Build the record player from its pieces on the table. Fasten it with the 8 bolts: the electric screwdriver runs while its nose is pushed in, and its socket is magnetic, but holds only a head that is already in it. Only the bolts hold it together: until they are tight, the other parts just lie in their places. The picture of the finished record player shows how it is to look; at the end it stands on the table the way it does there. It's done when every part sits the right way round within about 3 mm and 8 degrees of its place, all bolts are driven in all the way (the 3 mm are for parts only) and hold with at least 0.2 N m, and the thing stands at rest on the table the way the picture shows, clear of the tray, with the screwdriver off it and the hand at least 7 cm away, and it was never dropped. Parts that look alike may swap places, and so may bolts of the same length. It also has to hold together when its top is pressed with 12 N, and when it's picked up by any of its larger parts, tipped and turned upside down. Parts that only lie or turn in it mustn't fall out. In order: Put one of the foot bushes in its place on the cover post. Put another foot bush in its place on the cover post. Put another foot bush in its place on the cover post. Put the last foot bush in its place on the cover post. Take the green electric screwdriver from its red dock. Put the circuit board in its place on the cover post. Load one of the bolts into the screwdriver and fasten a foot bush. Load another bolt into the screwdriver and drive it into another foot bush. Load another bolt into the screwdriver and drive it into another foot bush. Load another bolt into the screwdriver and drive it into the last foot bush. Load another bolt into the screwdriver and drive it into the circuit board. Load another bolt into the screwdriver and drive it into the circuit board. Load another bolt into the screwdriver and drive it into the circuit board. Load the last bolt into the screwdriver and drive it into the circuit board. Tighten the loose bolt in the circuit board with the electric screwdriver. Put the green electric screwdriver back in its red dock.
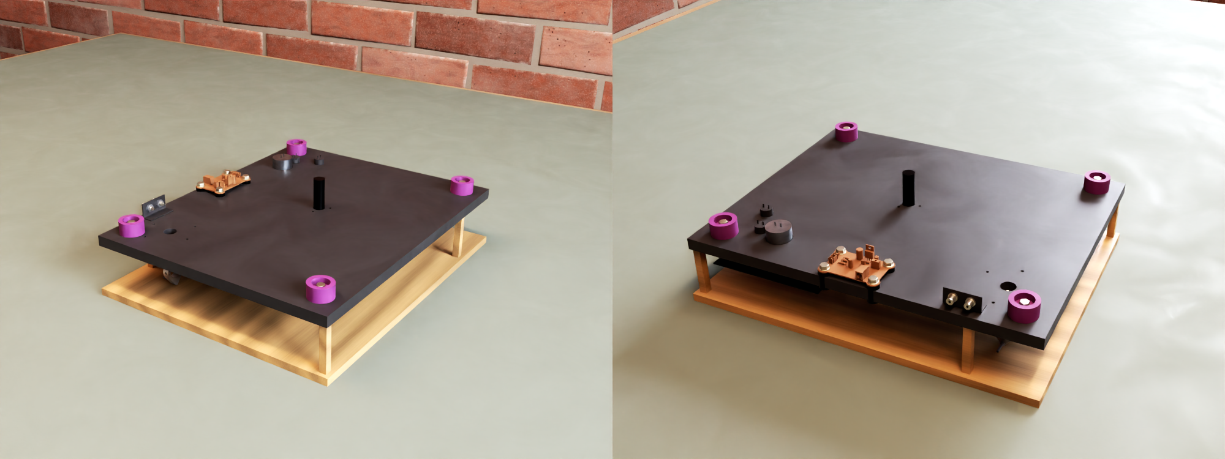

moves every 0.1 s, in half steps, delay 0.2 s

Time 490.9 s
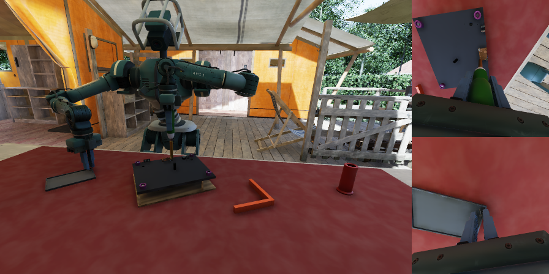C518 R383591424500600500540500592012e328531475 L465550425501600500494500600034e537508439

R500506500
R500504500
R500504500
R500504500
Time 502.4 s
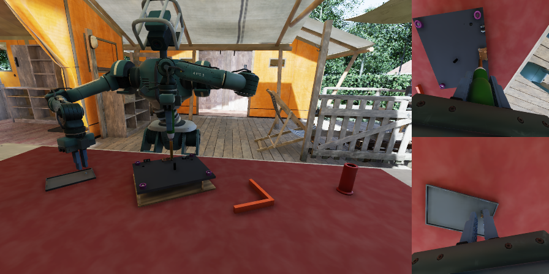C518 R379588418500600500540500592013e329530473 L465550425501600500494500600034e537508439

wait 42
R500502500500502500503
R502506501500506500500
R502510501500512500495
R502512501500514500500
R502512501500512500500
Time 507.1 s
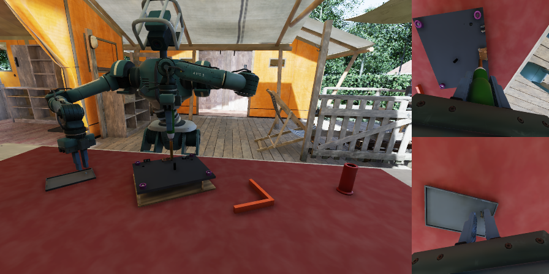C518 R380590418500600500544500590011e329531473 L465550425501600500494500600034e537508439

R502512501500508500500
R500512500
R500512500
R500510500
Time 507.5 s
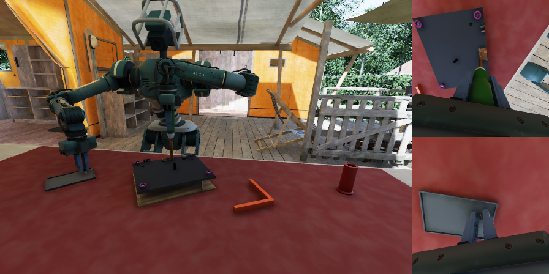C518 R380592418500600500550500587011e329532473 L465550425501600500494500600034e537508439

R500508500
R500506500
R500506500
R499506502
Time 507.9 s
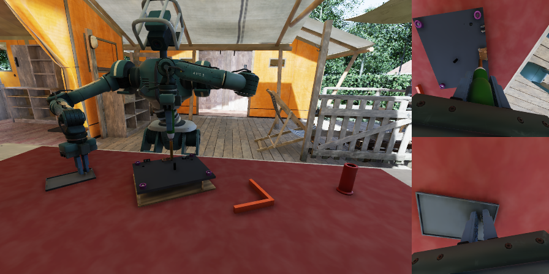C518 R380594418500600500550500587011e330533474 L465550425501600500494500600034e537508439

R500500500
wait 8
R500500500500500500489
hold
hold
hold
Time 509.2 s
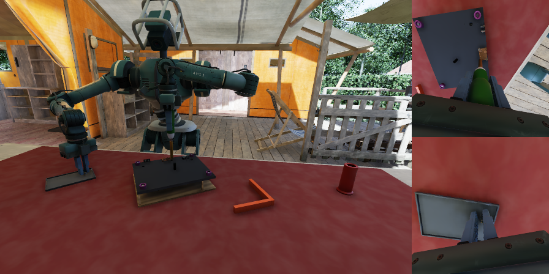C518 R380594418500600500550500587007e330533474 L465550425501600500494500600034e537508439

hold
hold
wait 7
R502490501 L500486500
R502466501499498497500 L497462501500496500500
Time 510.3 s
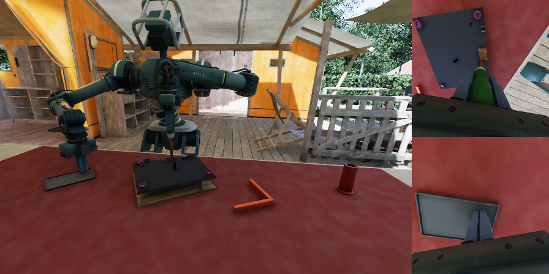C518 R380594418500600500550500587002e330533474 L465550425501600500494500600034e537508439

R509450504497488486500 L485450505500482507500e497460498
R524452515496470466500e472486529 L463462509504458517500
R535464523493458452500 L445478512505438525500e493484496
R539476525494452446500e469512544 L435492513507428526500
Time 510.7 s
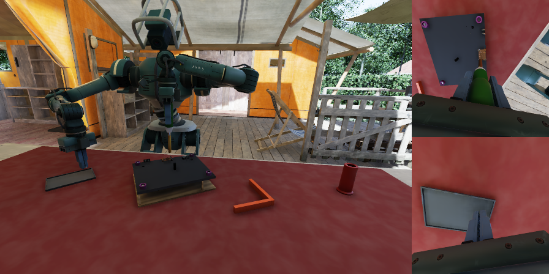C518 R382585419511599498541497591001e327529476 L462542426496600500480499598034e536503438

R540472523493450445500 L435492513506426528500
R538478529493450445500 L436500514509428527500
R536474526492454447500 L437496512512430529500
R531480525495460452500 L436500514516430530500
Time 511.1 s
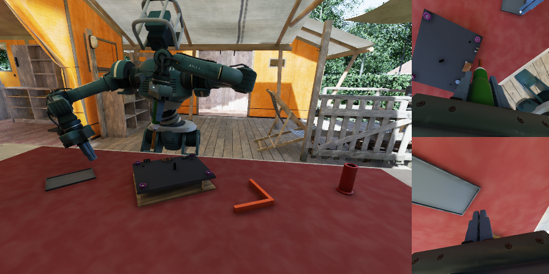C518 R390580425547588504505493600001e322532484 L448541428477597498435487575034e534505437

R526484519496468462500 L439500510519430529500
R517488514497478475500 L440498511524432530500
R509494508497486486500 L440496511525434531500
L439496510527434532500
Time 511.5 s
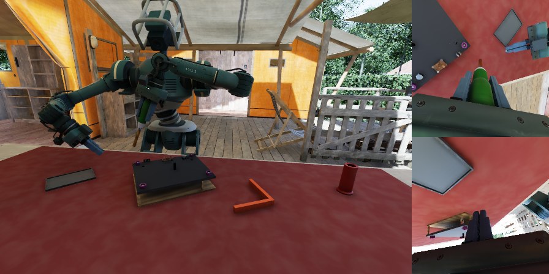C518 R396577429568572515480499598002e322535486 L435541430459591494413463532034e531509435

R502500501 L439502506524440530500
L440520504520454525500
L451532499514470516500
L466530497
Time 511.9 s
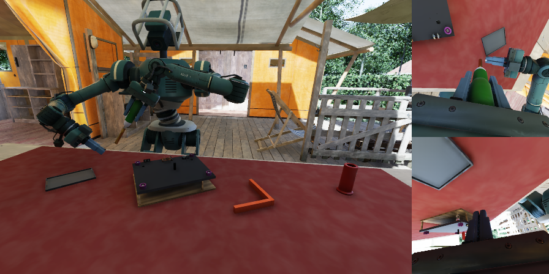C518 R396576429569570516477500597002e323536486 L422543432445583489418444488034e526515434

L482518498501496503500
hold
hold
hold
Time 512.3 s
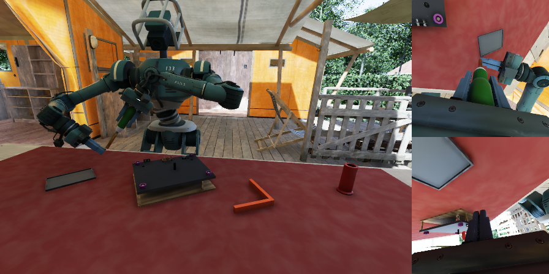C518 R396576429569570516477500597002e323536486 L418547431443581487421441481034e522519434

hold
hold
L500500500
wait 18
L499498502
L496498507
L492498512
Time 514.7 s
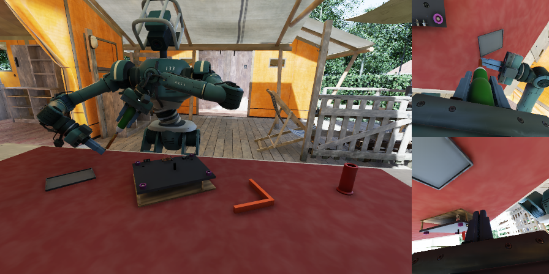C518 R396576429569570516477500597002e323536486 L418547431443581487421441481034e522519434

L491502511
L491504506
R500498500 L493506503
L494506501
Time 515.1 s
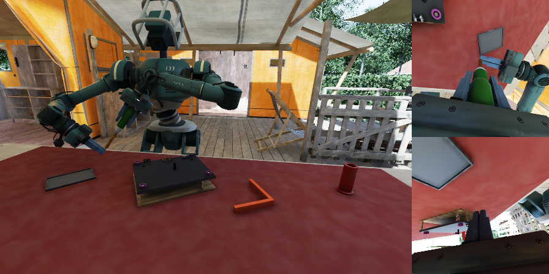C518 R396576429569570516477500597002e323536486 L416548433443581487421441481034e520520433

L497504501
hold
hold
hold
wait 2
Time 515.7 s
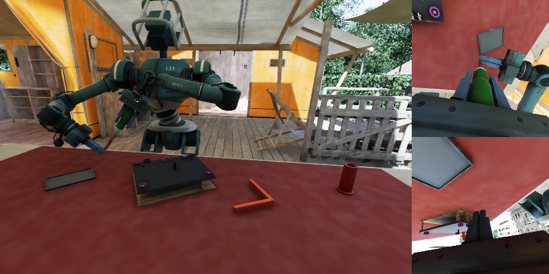C518 R396576429569571516477500597002e323536486 L415548433443581487421441481034e520520433

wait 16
L497504498
L491512496
L486518496e488504497
L488516497
hold
hold
